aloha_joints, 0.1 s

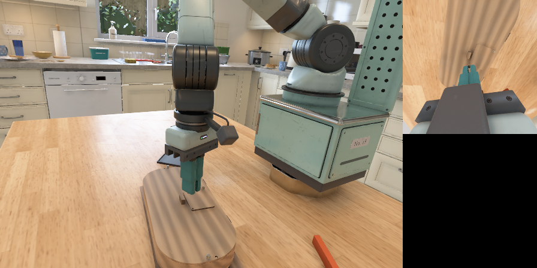R joints 25 53 45 118 116 -38 -46, 406 48 109, -1 2 -100, -94 -35 1, 5. Camera 606 414 370, -47 -81 -35, -87 48 7
[0.434, 0.932, 0.781, 2.066, 2.026, -0.656, -0.802, 0.05]

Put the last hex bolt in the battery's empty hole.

[0.395, 0.945, 0.759, 2.068, 1.999, -0.637, -0.754, 0.05]
